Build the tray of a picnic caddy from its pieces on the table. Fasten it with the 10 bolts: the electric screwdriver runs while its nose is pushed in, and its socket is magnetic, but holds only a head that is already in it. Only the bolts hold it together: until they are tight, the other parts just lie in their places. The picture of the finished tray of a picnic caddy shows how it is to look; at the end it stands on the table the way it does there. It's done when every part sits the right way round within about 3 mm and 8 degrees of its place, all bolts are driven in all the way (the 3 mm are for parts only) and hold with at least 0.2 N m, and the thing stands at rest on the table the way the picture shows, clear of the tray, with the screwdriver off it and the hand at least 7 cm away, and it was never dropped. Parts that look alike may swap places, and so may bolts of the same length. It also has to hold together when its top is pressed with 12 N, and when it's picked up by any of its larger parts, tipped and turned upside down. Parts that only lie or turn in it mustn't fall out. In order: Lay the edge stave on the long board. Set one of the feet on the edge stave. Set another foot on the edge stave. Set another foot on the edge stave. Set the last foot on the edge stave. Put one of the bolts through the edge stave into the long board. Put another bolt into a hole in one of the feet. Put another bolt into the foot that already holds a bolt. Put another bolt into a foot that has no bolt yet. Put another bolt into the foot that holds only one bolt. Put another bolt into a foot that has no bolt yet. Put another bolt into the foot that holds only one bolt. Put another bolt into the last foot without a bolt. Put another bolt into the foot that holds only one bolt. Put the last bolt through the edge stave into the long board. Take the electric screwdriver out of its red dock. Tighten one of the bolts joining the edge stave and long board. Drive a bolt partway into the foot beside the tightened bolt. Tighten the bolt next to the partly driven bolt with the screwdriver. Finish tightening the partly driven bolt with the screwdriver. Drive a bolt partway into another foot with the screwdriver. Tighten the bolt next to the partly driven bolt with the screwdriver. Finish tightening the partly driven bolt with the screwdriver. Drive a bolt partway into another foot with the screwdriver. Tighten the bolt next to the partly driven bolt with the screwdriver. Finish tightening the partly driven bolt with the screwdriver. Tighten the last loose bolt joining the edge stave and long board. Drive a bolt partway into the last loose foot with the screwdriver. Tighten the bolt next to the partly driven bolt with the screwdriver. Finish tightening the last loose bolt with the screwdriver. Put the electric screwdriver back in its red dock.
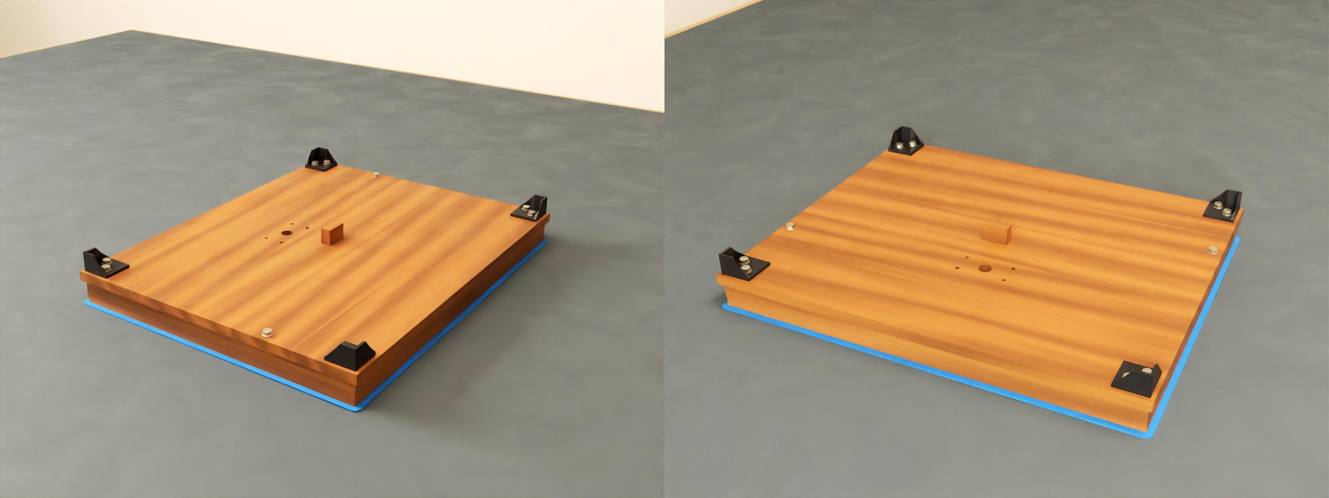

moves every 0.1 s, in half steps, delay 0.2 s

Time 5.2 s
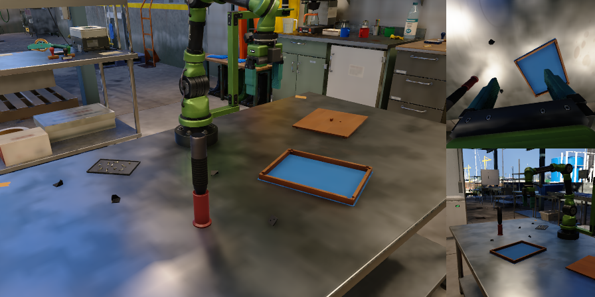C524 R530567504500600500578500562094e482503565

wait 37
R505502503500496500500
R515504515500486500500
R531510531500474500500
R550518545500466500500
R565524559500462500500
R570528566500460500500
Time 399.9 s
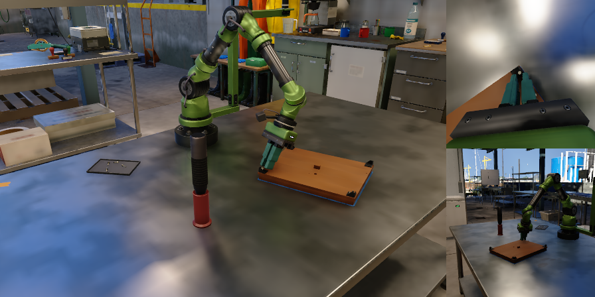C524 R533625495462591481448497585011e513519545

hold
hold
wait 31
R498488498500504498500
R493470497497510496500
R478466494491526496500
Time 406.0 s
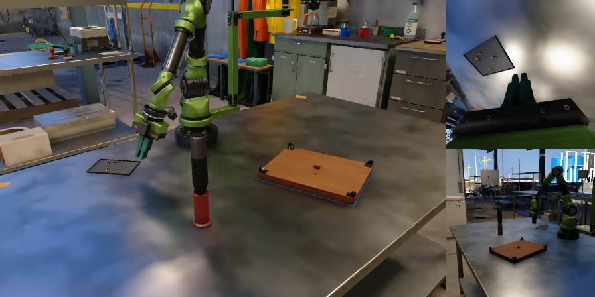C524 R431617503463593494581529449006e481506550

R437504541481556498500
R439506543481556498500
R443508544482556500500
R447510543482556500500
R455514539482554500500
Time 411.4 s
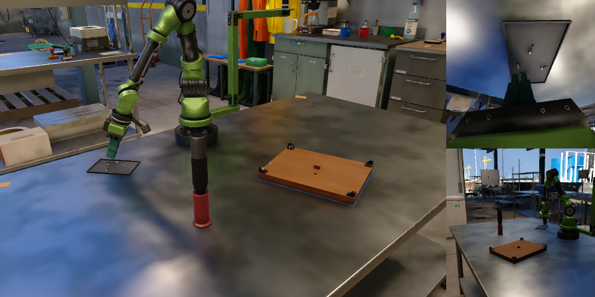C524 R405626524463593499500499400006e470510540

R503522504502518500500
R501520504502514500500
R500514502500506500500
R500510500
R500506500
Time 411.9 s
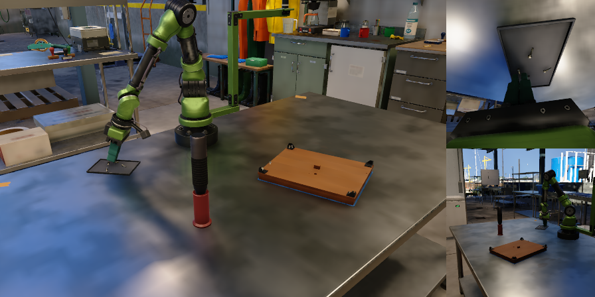C524 R405630524463593504490500400006e470514534

R500504500
hold
hold
R500500500500500500494
hold
hold
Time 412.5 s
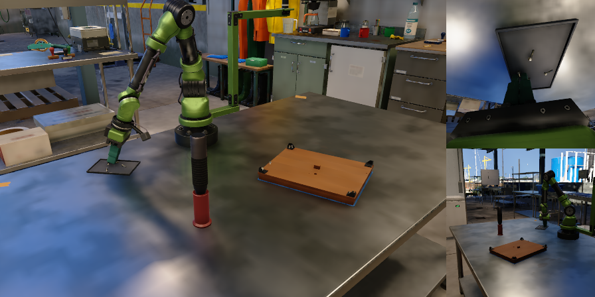C524 R405631524463593504490500400006e469514534

hold
hold
hold
hold
hold
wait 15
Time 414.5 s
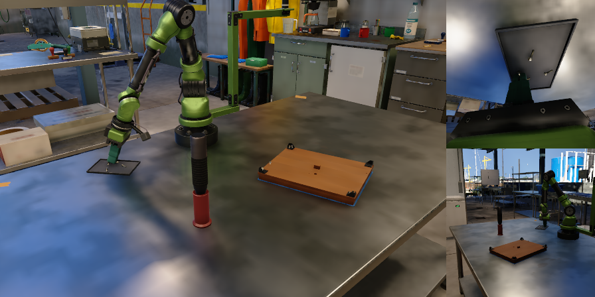C524 R405631524463593503490500400001e469514534

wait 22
R502484498500496500500
R506466491500490500500
R522462469500474500500
R543470447500458500500
R558478433500452500500
R568484430500452500500
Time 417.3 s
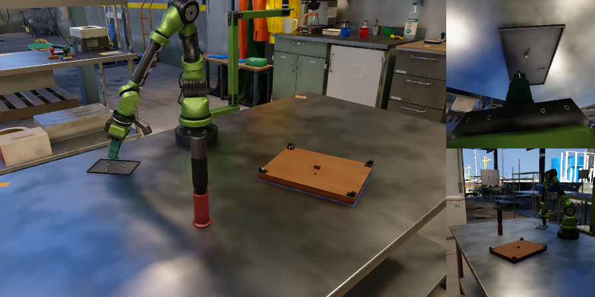C524 R408625519463593498505500400001e474510541

R574488430500454500500
R581490433500454500500
R585492436500456500500
R588494438500458500500
R591492443500458498500
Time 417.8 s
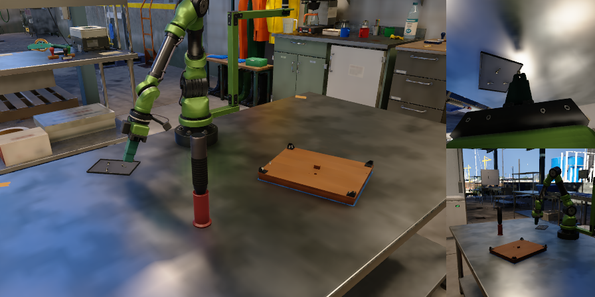C524 R429621500467593482548500412001e482507547

R592492449500458498500
R595494453500460500500
R597496456500462500500
R601496462500460498500
R603494465500460498500
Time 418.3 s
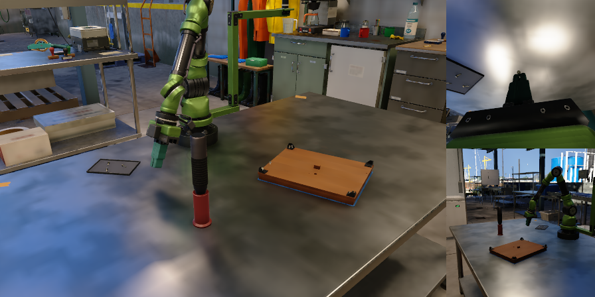C524 R452619487475593472576501435001e485507549

R604496471500462500500
R605498475500462500500
R606498479500462498500
R607498485500462498500
R608498489500462500500
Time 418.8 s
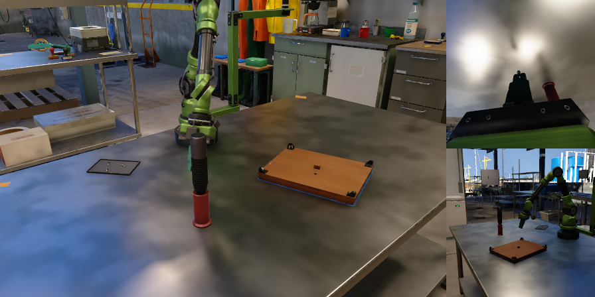C524 R481618477487593465594501467001e490508550

R607498493500462500500
R608498499500462500500
R606496501500462498500
R607498505500462498500
R606500512500460500500
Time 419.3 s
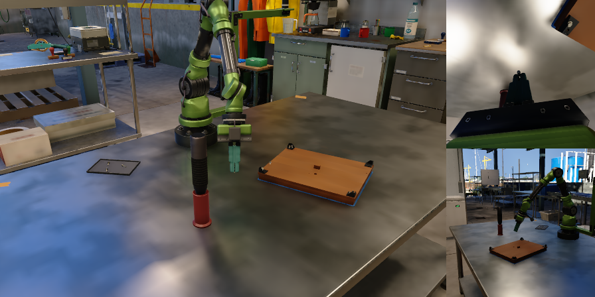C524 R511618475500593463600501503001e496509549

R606502520500458500500
R602506523502458500500
R592510525502460500500
R580514525500462498500
R555522520500470498500
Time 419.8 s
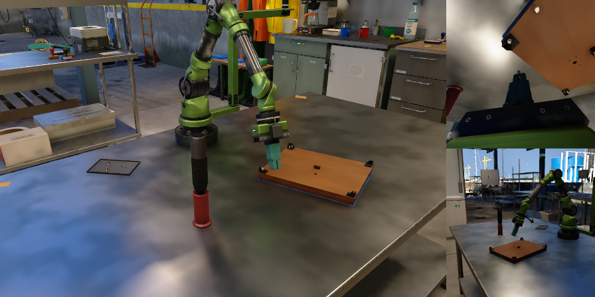C524 R543618479515593467590501544001e502513546

R529530511500480500500
R511524506500490500500
R502512502
R500506500
R500506500
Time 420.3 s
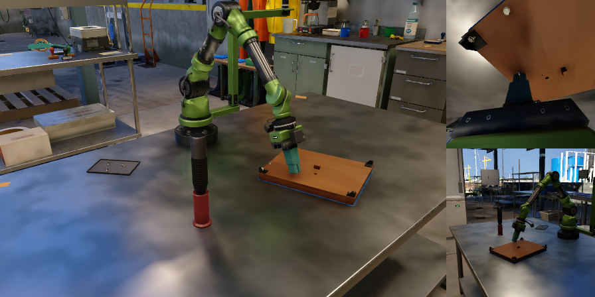C524 R553624483522593471579501561001e504516542

hold
R498504500
hold
R500502500
hold
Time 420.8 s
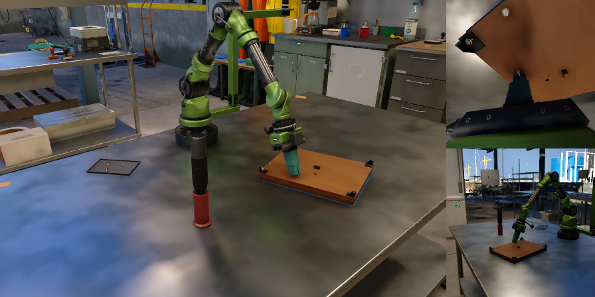C524 R553625483522593471579501561001e505516541

hold
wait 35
R500500500500498500514
R500500500500498500509
hold
hold
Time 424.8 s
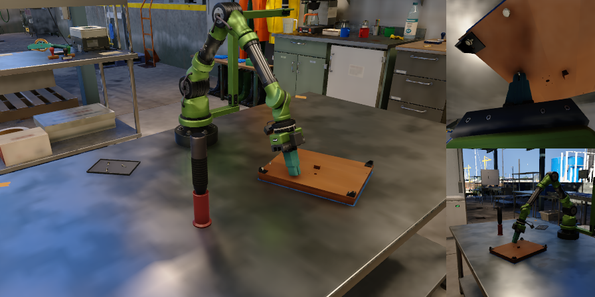C524 R553626483522593471578501562001e505517541

hold
hold
hold
hold
R500492500
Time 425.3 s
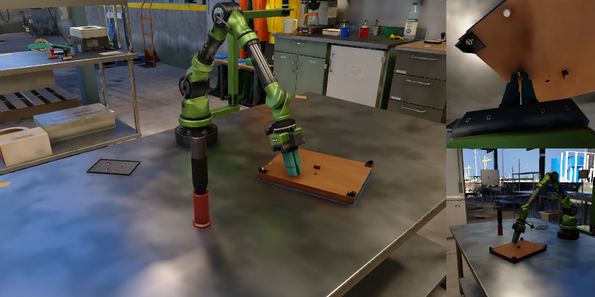C524 R553626483522593471578501562010e505517541

R500476500500502500500
R498460502498502498500
R495448507495500495500
R494462509497500494500
R497498505
R498520502500500498500
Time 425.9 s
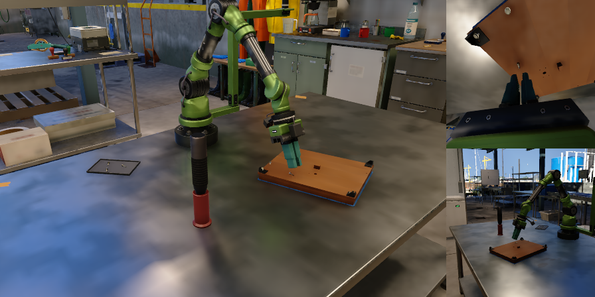C524 R553617484524592469579501562010e501513546

R498518500
hold
R500502500
hold
hold
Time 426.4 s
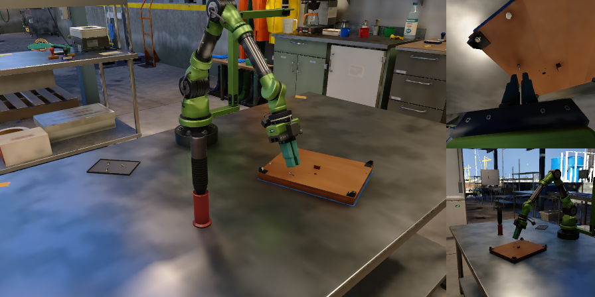C524 R552619485526591468579499562010e501513545

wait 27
R500500500496500499500
R500504500481502487500
R498506502466502474500
R498504502461502469500
R498504502461502469500
R496506503460502471500
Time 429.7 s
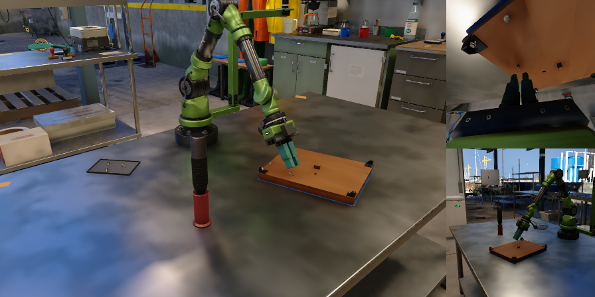C524 R552620485536580453579500561010e502512549

R496506503462502473500
R498510500472500481500
R500512502484500489500
R502510500493500493500
R502508500
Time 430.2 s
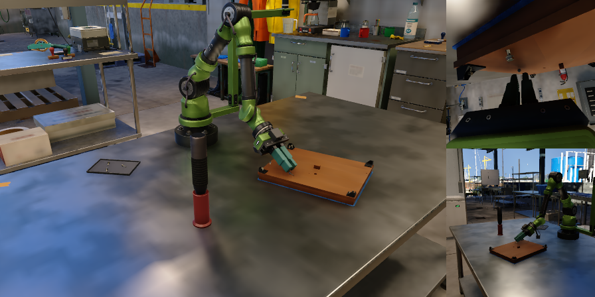C524 R551622486551551431581500559010e514519547

R500504500
R500504500500500500489
hold
hold
hold
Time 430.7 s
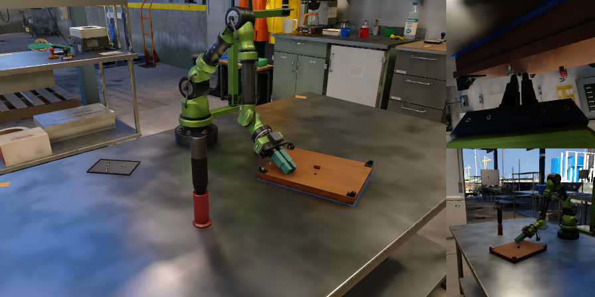C524 R551624486552550430580500559006e515520545

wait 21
R500498500
R500484500500500502500
R500466500501498506500
R498462500503496516500
R496466501508494529500
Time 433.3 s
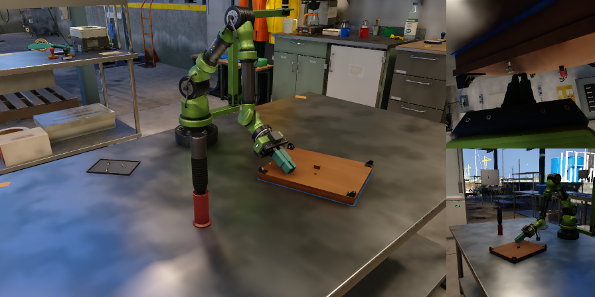C524 R551621486551551431580500560006e512517548

R494474501509492537500
R493480504510490541500
R489486506512490542500
R489490506514488542500
R489492506516486542500
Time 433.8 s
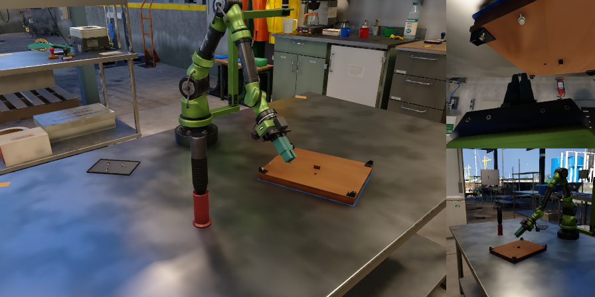C524 R549614486537569438573520566006e505510560

R487494507519484543500
R487496507519482545500
R485498507519482545500
R485498507523482544500
R485500507525480542500
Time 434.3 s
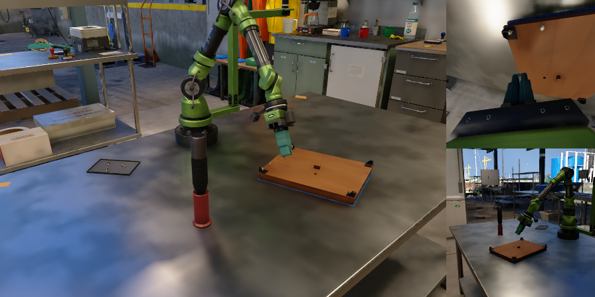C524 R547612488515587454552533579006e510511566

R485504507527480542500
R485508507529480541500
R485510509532478540500
R483512509534478540500
R485516507532480537500
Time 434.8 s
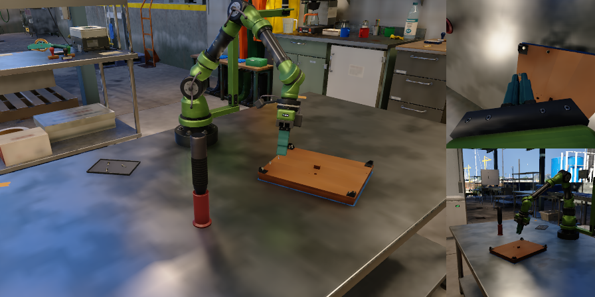C524 R543612489484596475522528593006e518517561

R489522506531482531500
R495530505523486522500
R496536503515492513500
R498528500
R500514500
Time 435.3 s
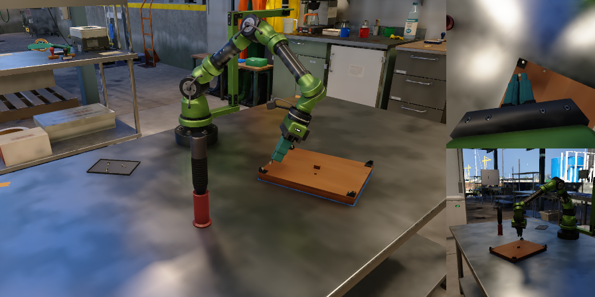C524 R539617491456590497499503600006e528529551

R500504500500500500500
hold
hold
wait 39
R494502499
R479504498
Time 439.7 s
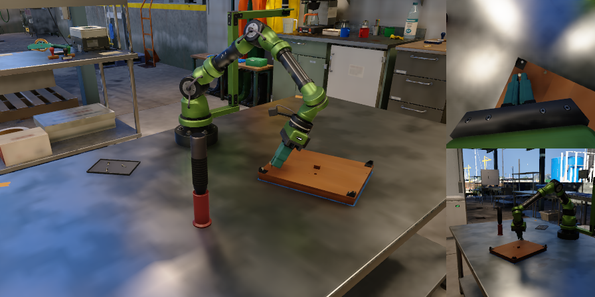C524 R539621491454589499498500600006e530532549

R469508498
R475510499
R485508499e502502502
R494508499
R500508500
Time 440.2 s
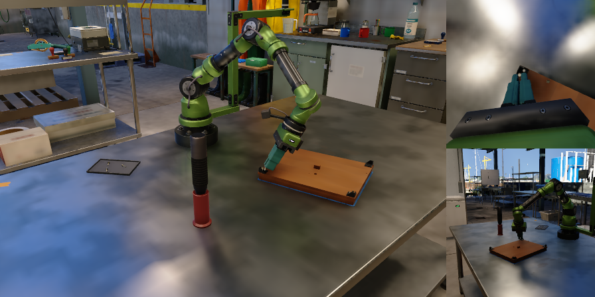C524 R534623491454589499498500600006e528530549

R500506500
hold
R500502500
R500502500
R500502500
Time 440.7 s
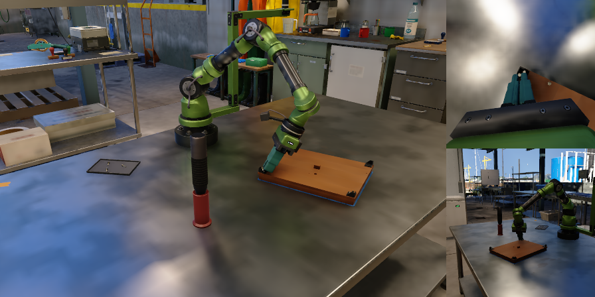C524 R533625491454589499498500600006e529531549

hold
hold
hold
hold
hold
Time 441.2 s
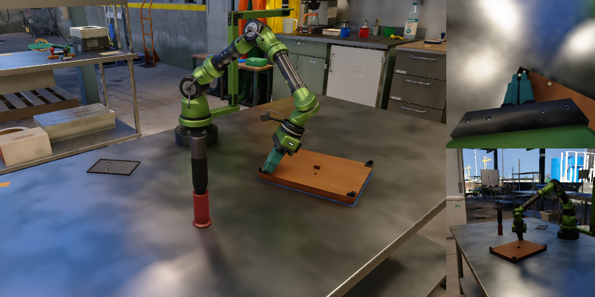C524 R533625491454589499498500600006e529531549

hold
R502500500
hold
R502500502
R502500502500500500515
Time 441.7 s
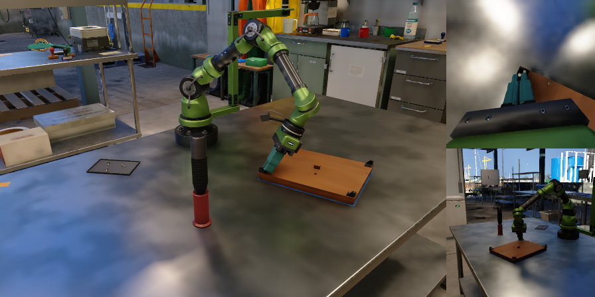C524 R534625491454589499498500600006e529531549

R500500500500500500505
R500500500
hold
hold
hold
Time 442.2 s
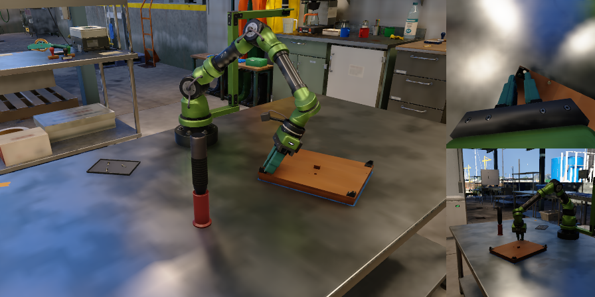C524 R534625491454589499498500600011e529531549

hold
hold
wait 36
R500498500
R498486498500506498500
R497472496500516498500
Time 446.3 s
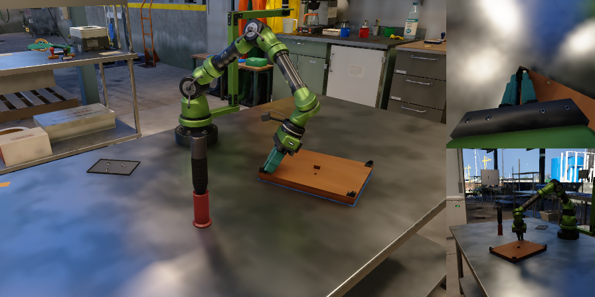C524 R534625491454589499498500600011e529531549

R491472494499534496500
R480480490498552492500
R471486487498560492500
R467490488498562492500
R467492486496562493500
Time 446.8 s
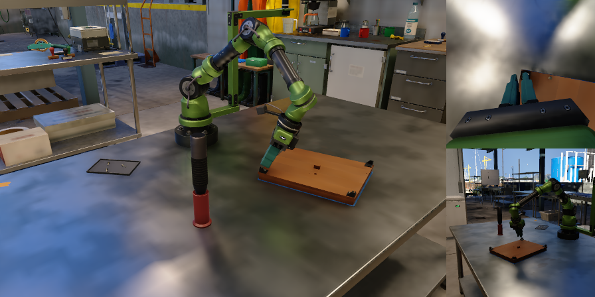C524 R529619489461591514534501594011e526530544

R465494487495562493500e486500480
R460496485495562495500
R458496486495562495500
R459496488493562495500
R459496488491562496500
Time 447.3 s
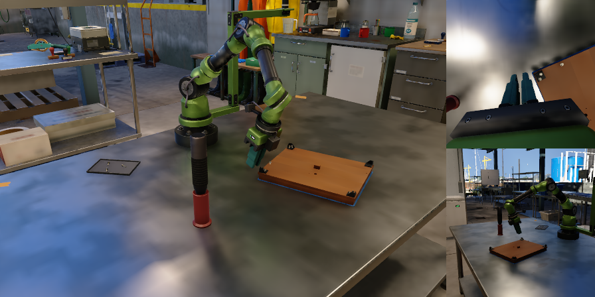C524 R520617485478594527578501562011e522529539

R457496488493562497500
R457496490493560497500
R457498490492560500500e492494500
R455498490492562500500
R454498493492562502500
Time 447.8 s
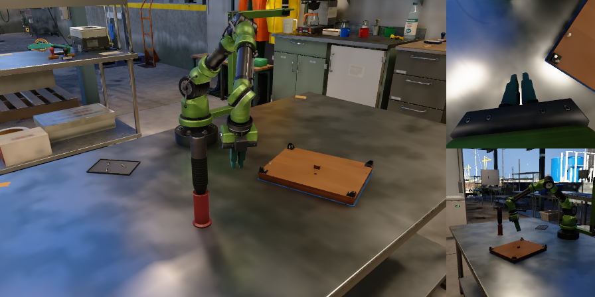C524 R508616482498596527600500508011e516527536

R454498493492562502500
R454498495493560504500e503498504
R455498497493560504500
R455500499493562505500
R453500499493562505500
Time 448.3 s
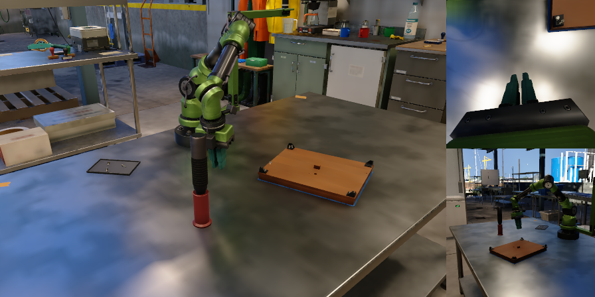C524 R494616480510598515583500445011e515525536

R453498501495560507500
R453498501495560507500e516514499
R454500503495560507500
R456500503497562507500
R454500505498562509500
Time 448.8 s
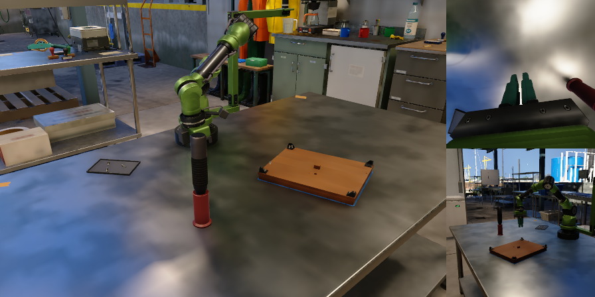C524 R481615481510599503538499408011e518528536

R455500509500560508500
R455500509500560508500e520530486
R455500509502562508500
R457498510502562508500
R455500511504560507500
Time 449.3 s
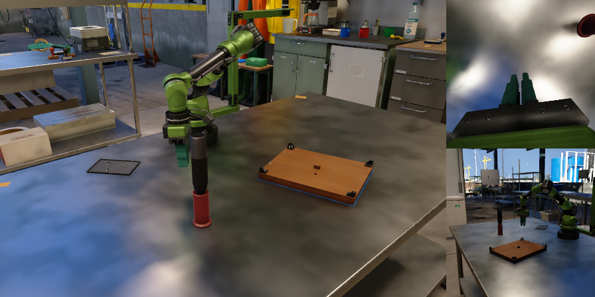C524 R470615483504600498486499401011e521533534

R456502513504560507500
R458502514504562507500e507540472
R458500514505562507500
R458500514507560505500
R459500518507560505500
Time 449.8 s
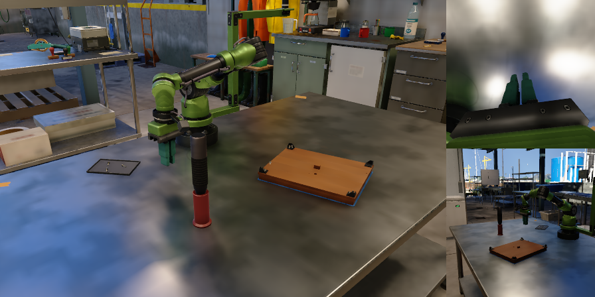C524 R457615486496600502428499430011e523544526

R461502520507560505500
R461502518507562503500
R461500518508562500500e472532463
R463502521508562500500
R463502521508560500500
